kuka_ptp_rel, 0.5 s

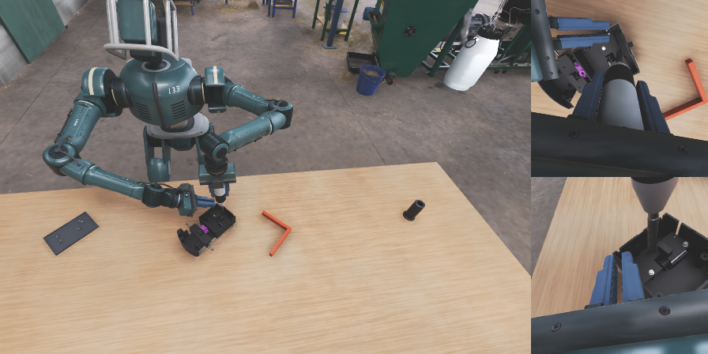R joints 81 13 -101 82 -45 32 -63, 441 163 70, -13 84 -52, 99 16 0, 8. L joints 99 44 -88 97 -83 98 -127, 476 201 174, 0 0 -100, 1 100 0, 37. Torso joints 289. Base. Camera 1007 230 863, -64 15 -75, 16 99 6

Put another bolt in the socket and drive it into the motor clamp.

R: PTP_REL {A1 0.76, A2 0.09, A3 0.05, A4 0.36, A5 0.15, A6 0.16, A7 0.63}
R: GRIP(8.8)
L: PTP_REL {A1 -4.93, A2 -0.59, A3 7.75, A4 -0.38, A5 -3.01, A6 4.76, A7 0.29}
L: GRIP(0.0)
SET_torso({t1 -6.2})
